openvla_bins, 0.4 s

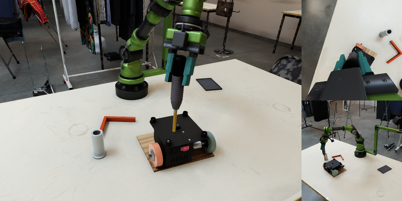R 70 -56 608, -18 97 18, -86 -25 45, 38. Camera 557, 2 -87 -49

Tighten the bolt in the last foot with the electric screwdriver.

117 130 125 128 128 128 77
